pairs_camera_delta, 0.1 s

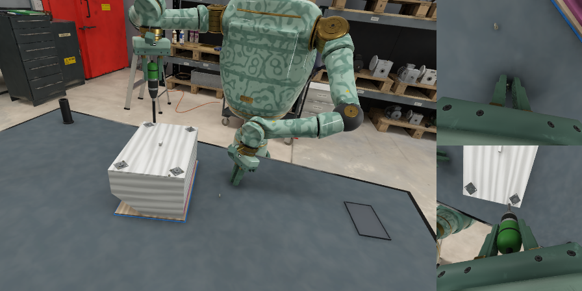R -222 -234 825, -10 86 51, -91 13 -39, 34. L 60 130 898, -32 87 37, -50 -48 72, 12. Base. Camera 574, 10 -86 -51

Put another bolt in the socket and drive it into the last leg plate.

R: position x=+0 y=+2 z=+1 rotation rx=-0.1 ry=+0.1 rz=+0.0 grip=-10 | L: position x=-1 y=+0 z=+0
